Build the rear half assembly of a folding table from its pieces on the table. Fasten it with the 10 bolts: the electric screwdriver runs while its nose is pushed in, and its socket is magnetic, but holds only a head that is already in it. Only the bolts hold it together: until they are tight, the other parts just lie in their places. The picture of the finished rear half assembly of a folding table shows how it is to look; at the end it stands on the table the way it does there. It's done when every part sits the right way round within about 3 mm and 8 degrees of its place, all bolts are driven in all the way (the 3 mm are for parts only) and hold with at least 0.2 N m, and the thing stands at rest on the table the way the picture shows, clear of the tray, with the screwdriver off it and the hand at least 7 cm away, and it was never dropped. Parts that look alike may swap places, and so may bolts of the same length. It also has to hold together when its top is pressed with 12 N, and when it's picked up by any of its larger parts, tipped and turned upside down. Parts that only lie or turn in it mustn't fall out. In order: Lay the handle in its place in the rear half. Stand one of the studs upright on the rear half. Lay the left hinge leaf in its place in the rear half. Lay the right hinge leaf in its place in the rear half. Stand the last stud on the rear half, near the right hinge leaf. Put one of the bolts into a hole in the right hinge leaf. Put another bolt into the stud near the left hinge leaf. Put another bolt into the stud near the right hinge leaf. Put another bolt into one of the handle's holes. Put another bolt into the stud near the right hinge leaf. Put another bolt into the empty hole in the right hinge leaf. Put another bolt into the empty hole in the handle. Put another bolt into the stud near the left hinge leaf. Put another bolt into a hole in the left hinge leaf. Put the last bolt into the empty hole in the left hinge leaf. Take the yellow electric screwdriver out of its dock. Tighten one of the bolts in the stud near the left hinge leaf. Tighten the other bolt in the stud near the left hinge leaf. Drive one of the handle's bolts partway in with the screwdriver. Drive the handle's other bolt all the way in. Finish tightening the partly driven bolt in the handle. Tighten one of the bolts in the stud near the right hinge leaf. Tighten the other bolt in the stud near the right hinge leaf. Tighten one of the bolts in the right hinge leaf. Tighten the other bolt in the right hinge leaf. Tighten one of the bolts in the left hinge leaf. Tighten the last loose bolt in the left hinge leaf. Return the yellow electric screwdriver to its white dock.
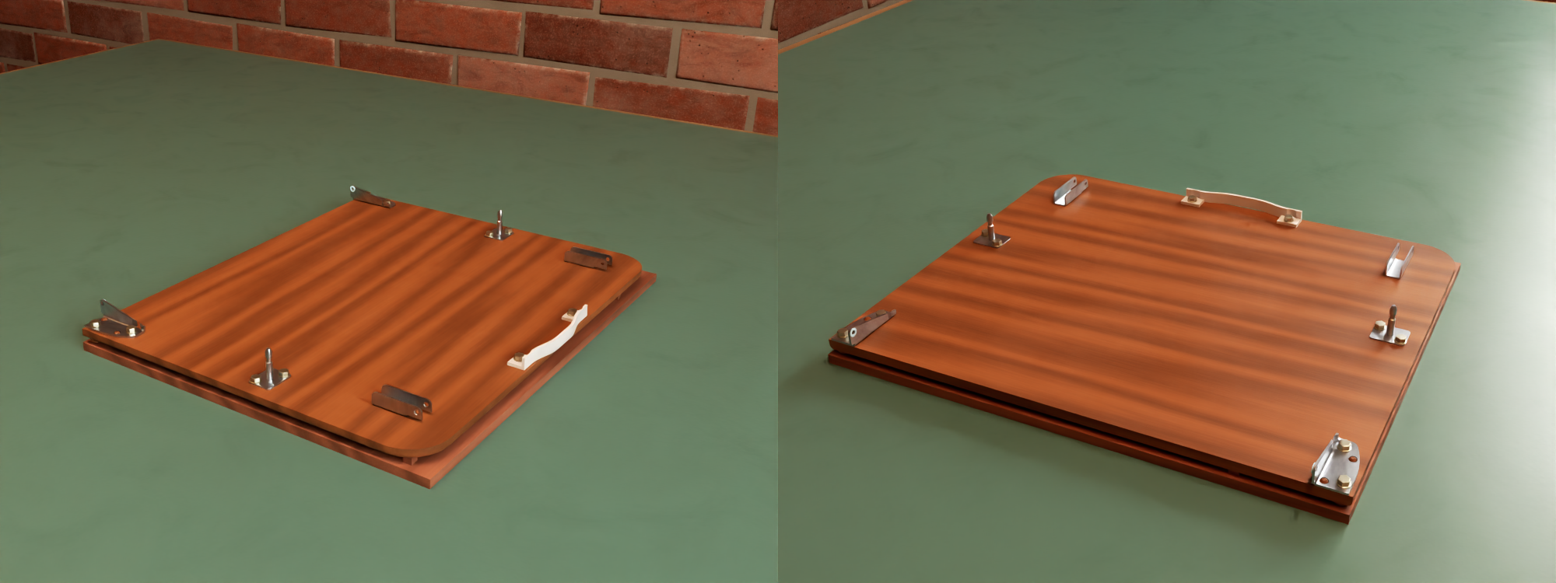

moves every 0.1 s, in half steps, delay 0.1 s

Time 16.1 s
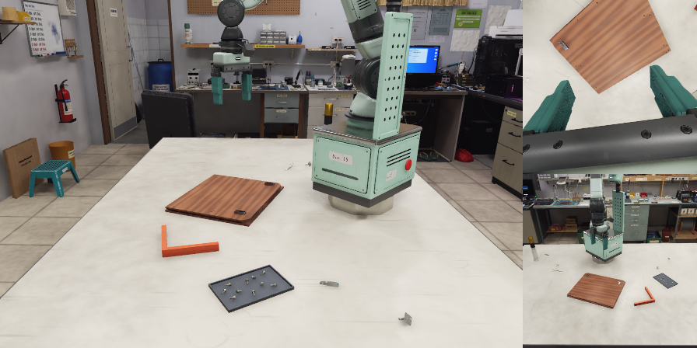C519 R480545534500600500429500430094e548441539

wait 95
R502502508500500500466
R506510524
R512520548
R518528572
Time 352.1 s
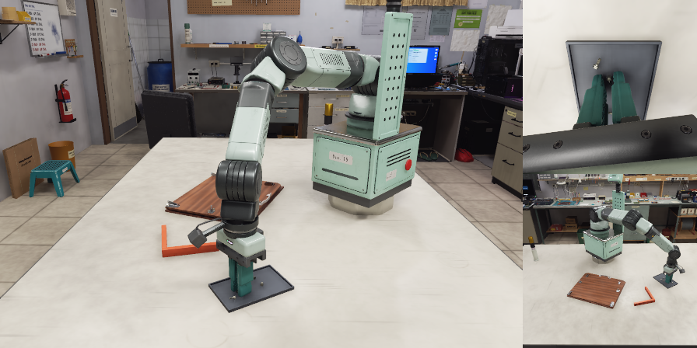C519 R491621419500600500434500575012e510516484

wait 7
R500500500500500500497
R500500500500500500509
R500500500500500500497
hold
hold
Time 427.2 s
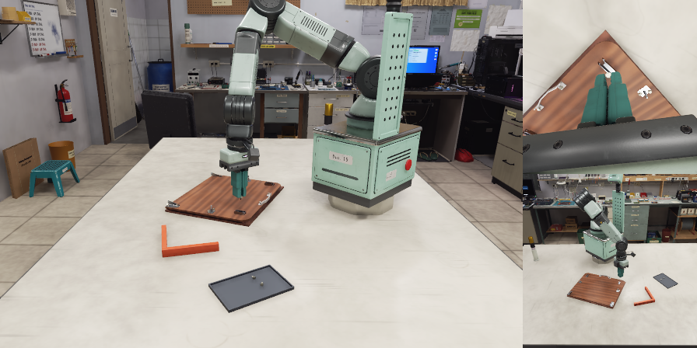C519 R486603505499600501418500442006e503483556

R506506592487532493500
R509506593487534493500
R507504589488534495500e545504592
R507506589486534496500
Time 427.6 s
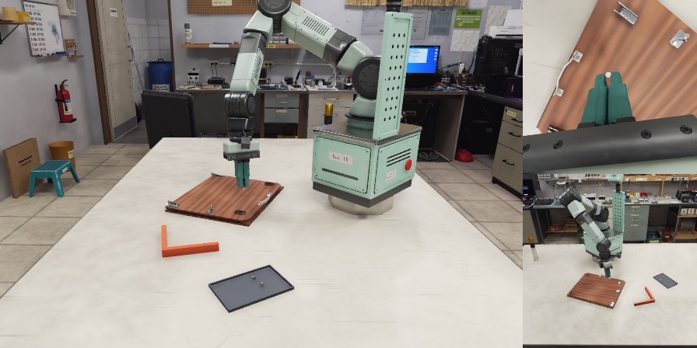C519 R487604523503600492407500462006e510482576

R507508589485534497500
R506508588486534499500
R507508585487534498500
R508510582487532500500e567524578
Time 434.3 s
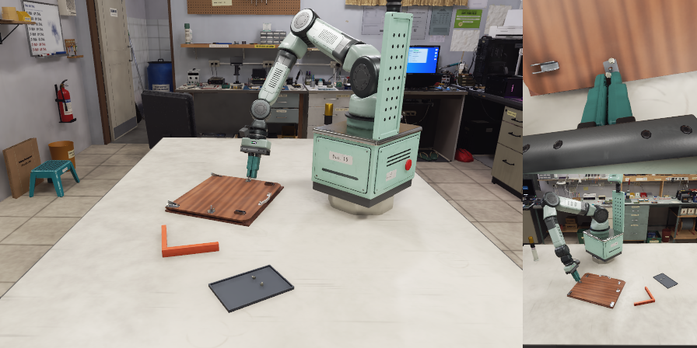C519 R492616574487592464406500535006e540494615

hold
Re468478470
hold
hold
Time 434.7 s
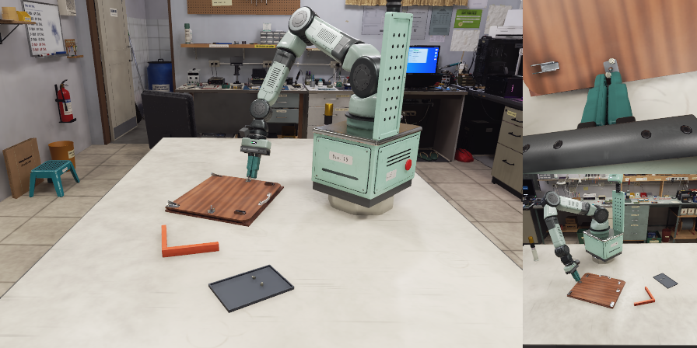C519 R492616574487592463406500535006e538492613

R501502502
R501498502
R501496502
hold
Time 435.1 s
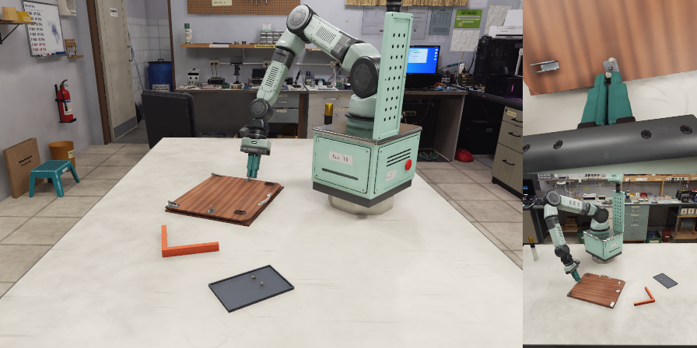C519 R492616575487592464406500535006e537491611

R501500502
R501502502
R501504502502500499500
R500504500
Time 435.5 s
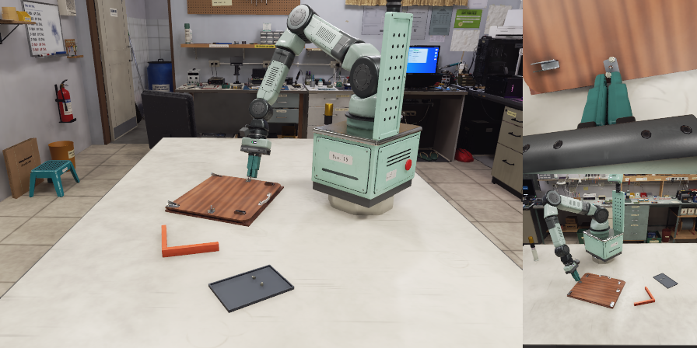C519 R492616575487592464406500535006e537491611

hold
R500504500
hold
hold
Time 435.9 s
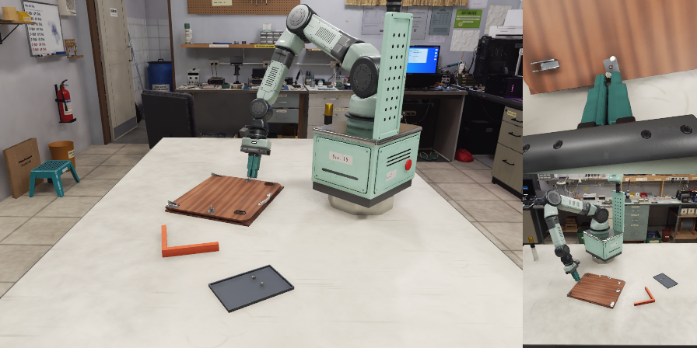C519 R492616575487592464406500534006e536490611

R500504500502500499500
hold
hold
Re478492480
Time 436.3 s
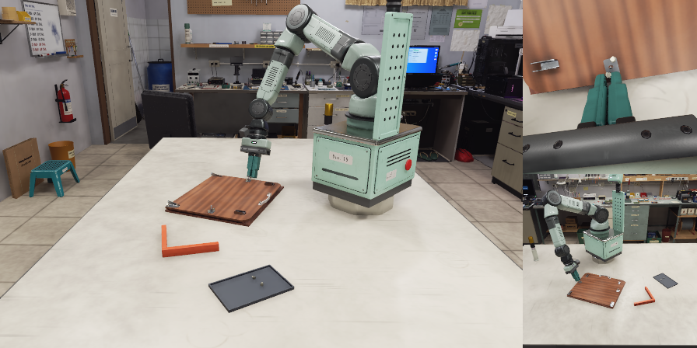C519 R492616575487593464406500534006e536490611

hold
hold
R500500500
R500498500
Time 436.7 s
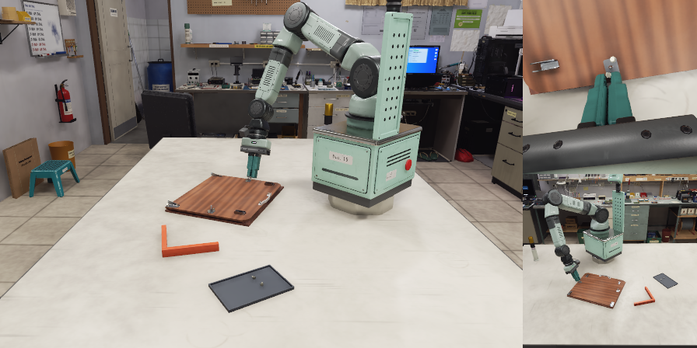C519 R492616575487593464406500534006e534489609

R498498496
R498500496
R499502498
R500504500
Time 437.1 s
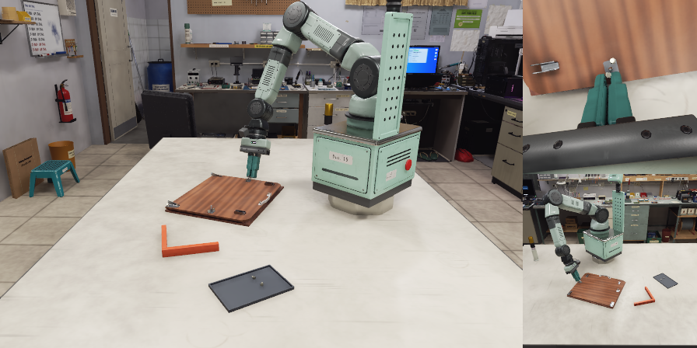C519 R492616574487593465406500534006e533488608

R500504500
R500504500502500499500
R500506500
hold
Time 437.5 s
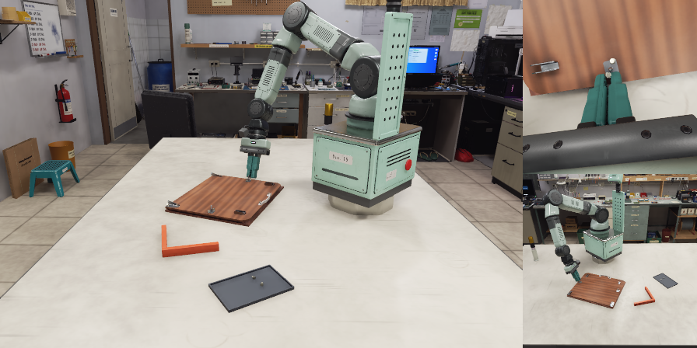C519 R492616574488593465406501534006e533489608

hold
hold
hold
hold
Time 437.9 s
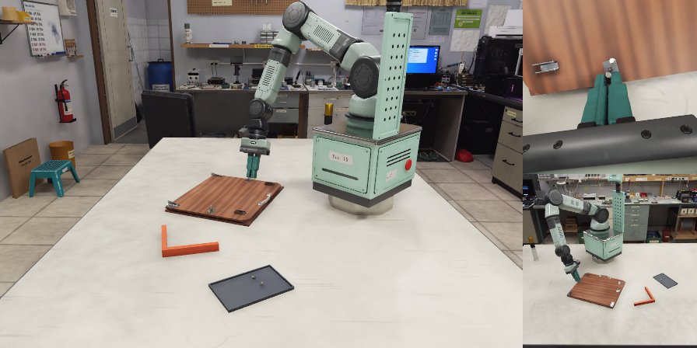C519 R492616574488593465406501534006e533489608

Re482496483
hold
hold
R500502500
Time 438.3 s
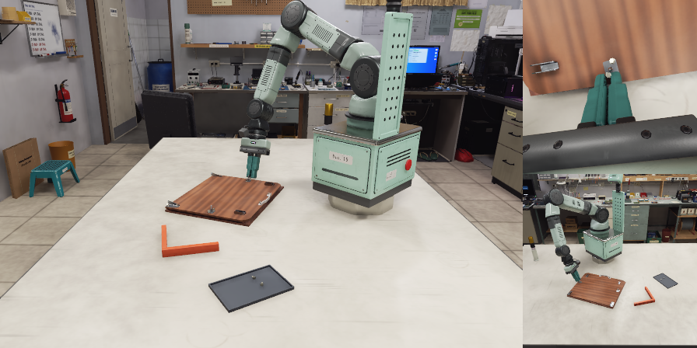C519 R492616574488593465406501534006e531488606

R500498500
R501498502
R502500504
R502502504
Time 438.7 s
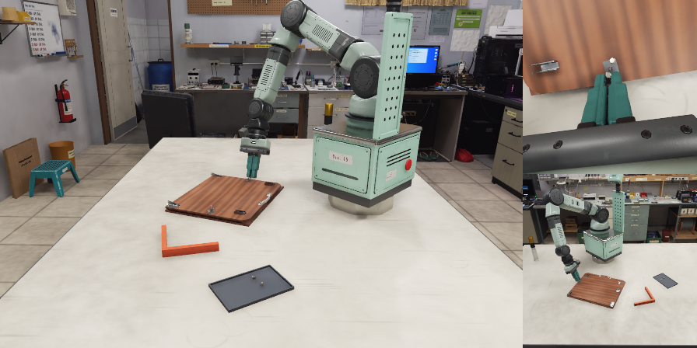C519 R492616575488593465406501534006e531487605

R501504502
R501504502
R501506502
R501506502502500499500
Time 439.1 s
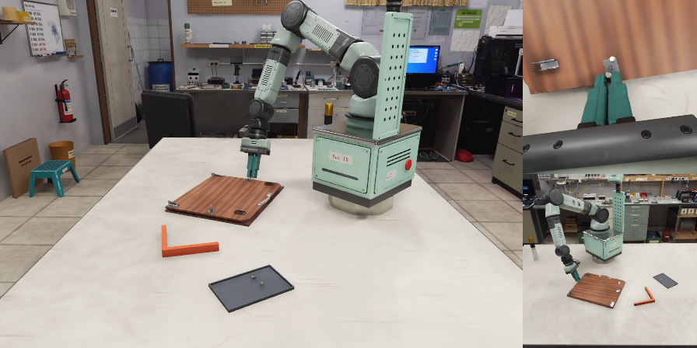C519 R492616575488593465406501534006e532487606

hold
hold
hold
hold
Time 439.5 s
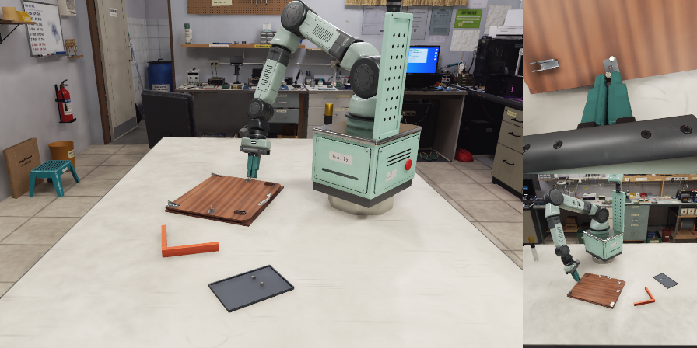C519 R492616575488593465406501534006e532488606

hold
Re483496484
hold
hold
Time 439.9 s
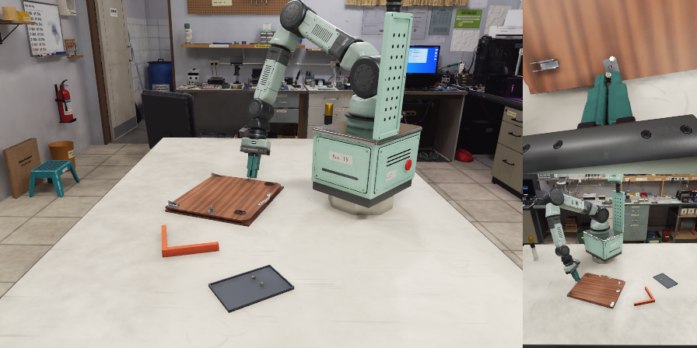C519 R492616575488593465406501534006e531487605

R501504502
R501500502
hold
R499500498
